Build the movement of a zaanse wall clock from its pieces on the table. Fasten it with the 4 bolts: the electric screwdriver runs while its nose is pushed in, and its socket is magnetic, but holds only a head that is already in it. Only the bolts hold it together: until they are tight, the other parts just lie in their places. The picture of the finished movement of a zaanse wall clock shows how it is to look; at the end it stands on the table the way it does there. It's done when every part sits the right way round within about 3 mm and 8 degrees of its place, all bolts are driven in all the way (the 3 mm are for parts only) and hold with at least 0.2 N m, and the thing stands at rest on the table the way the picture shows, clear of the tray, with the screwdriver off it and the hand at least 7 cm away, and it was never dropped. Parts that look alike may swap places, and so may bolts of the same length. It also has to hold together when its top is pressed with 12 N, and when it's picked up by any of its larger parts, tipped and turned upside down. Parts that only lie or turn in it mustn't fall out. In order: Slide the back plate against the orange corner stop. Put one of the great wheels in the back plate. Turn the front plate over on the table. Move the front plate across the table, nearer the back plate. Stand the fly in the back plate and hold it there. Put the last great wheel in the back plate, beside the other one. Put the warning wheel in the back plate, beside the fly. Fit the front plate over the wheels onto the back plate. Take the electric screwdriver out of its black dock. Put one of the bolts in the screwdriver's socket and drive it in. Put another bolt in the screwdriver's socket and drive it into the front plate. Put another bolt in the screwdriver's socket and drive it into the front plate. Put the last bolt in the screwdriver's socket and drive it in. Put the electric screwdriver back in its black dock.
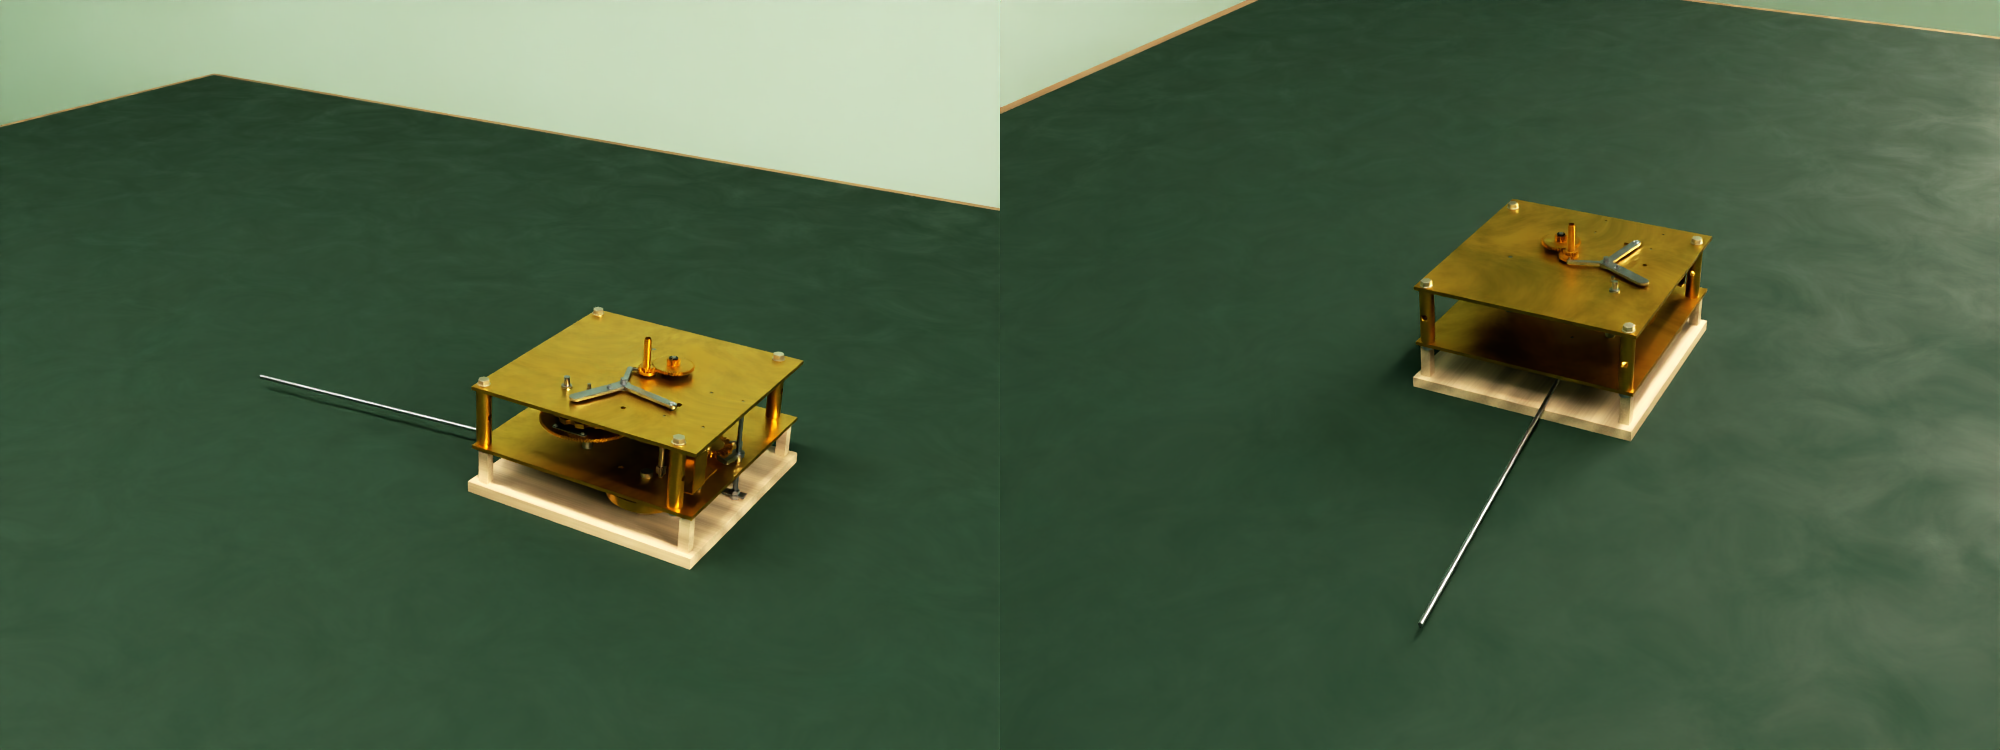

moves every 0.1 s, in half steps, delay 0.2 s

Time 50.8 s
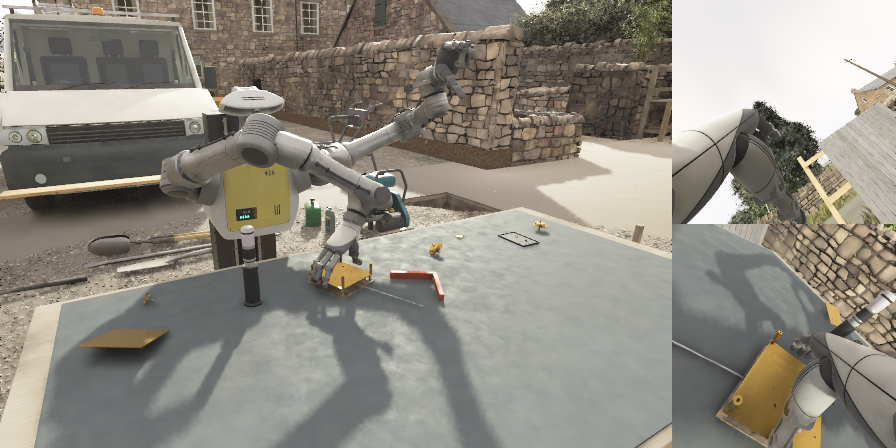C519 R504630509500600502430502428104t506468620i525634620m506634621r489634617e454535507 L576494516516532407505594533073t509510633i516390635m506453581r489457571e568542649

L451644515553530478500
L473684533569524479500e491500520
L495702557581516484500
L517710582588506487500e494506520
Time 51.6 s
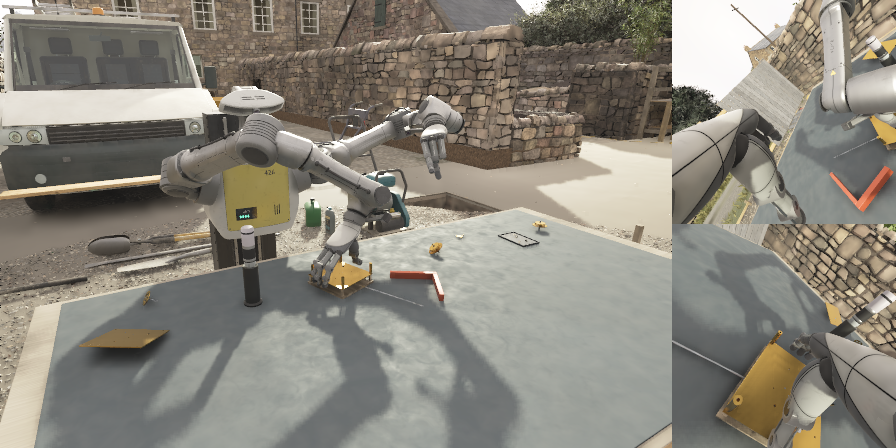C519 R504630509500600502430502428104t506468620i525634620m506634621r489634617e454535507 L570566536511593464533531589073t509510633i516390635m506453581r489457571e563541659

L536566580547482495500
L520536549529488496500
L505512521
hold
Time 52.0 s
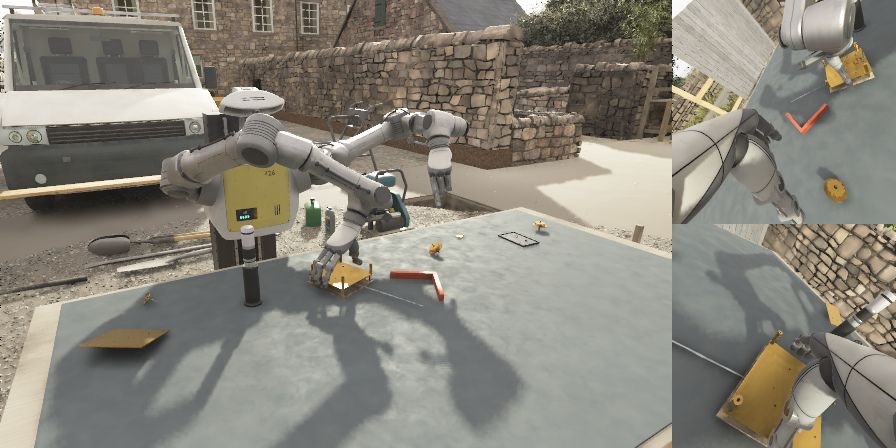C519 R504630509500600502430502428104t506468620i525634620m506634621r489634617e453535507 L580587556515599503520493598073t509510633i516390635m506453581r489457571e561542662

L497498501
hold
hold
hold
R497496501 L497500501t500496501i500502500
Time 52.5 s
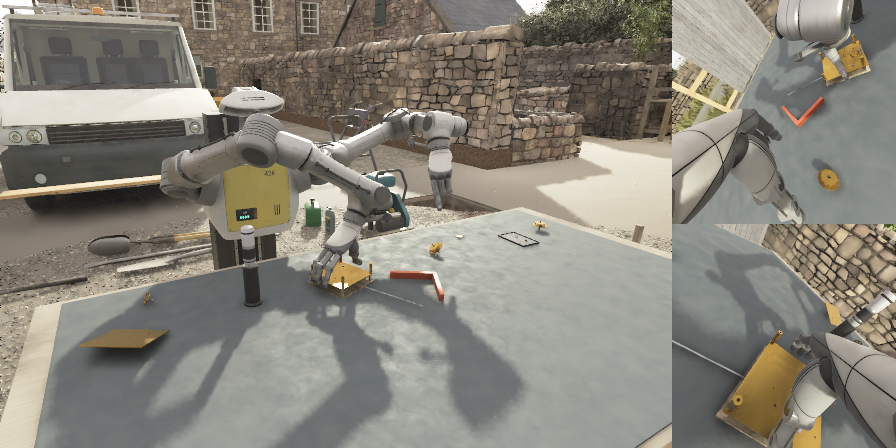C519 R504630509500600502430502428104t506468620i525634620m506634621r489634617e453535507 L580588558516598507519490598073t509510633i516390635m506453581r489457571e561542662

R497492501 L497504501t500492502i500506502m500500498r500500499
R499482502 L497512501t500482503i500515503m500500496r500500497
R499470502 L496522502t501468503i501528503
R496460502 L496532502t500468500i501530501m500500497r500500497
R496454502 L496538502t501462495i503537496m500500497r500500497
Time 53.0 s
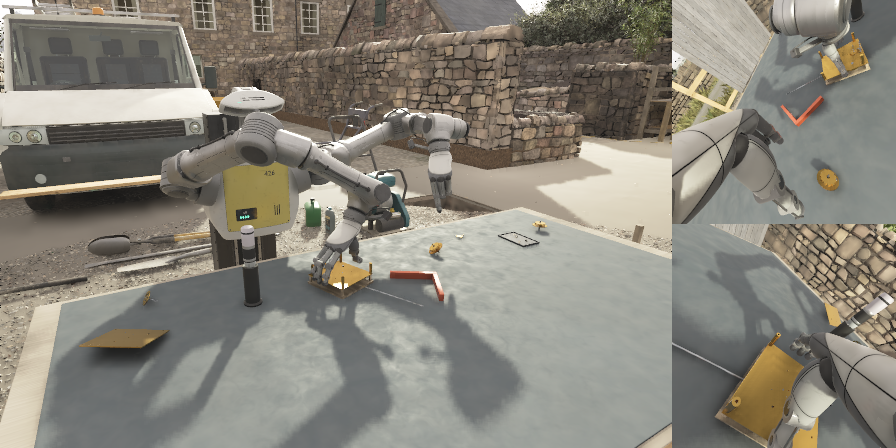C519 R504628509500600502430502428104t506468620i525634620m506634621r489634617e453534507 L580590558516598507519490598055t510498636i516401638m506453578r489457569e561542662

R497450501 L495538504t497519498i499479498m500500503r500500502e506508499
R497450501 L495540504t497515498i498484497m500500502r500500504
R492448497 L494540501t500499499i499502498
R475446488 L493540503t503485498i500517497m500500502
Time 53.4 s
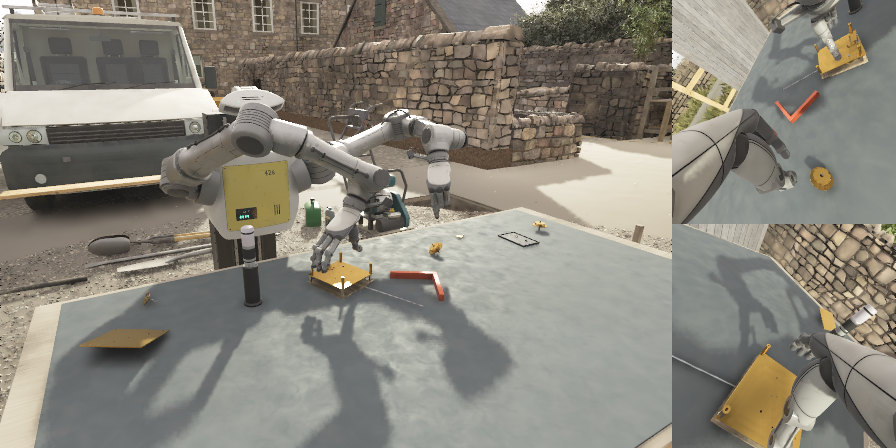C519 R504618510500600502430502428104t506468620i525634620m506634621r489634617e451529507 L580599558516598507519490598026t514478636i517418639m507453577r489457568e561543663

R460444480 L494538501501500498500t501496499i500503499
R452448478 L494538501t498509499i499490499
R456458480e459468489 L494538501t500501500i499499500
R468472486 L498538503t500499500i500501500
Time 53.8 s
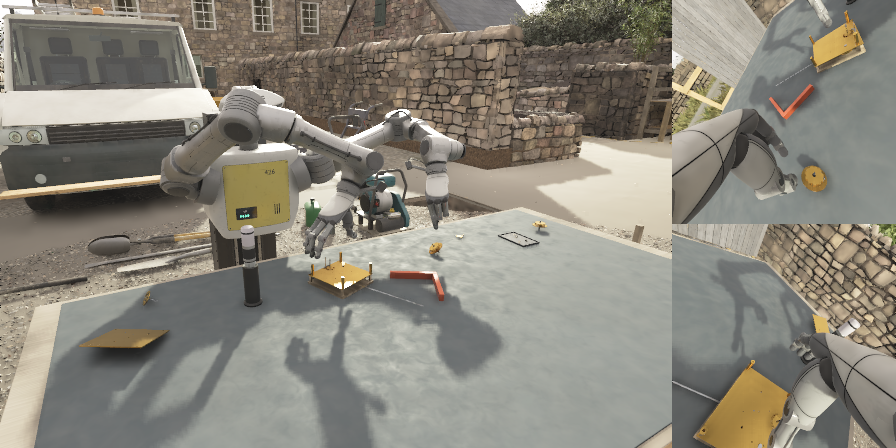C519 R498607507501600502430502428104t506468620i525634620m506634621r489634617e444521506 L579608558516598508519489598020t514474634i517424636m507453580r489457571e562543663

R483482493 L499532504t500501500i500499500
R492492497 L498520503500500500500
R496498499 L496510502
hold
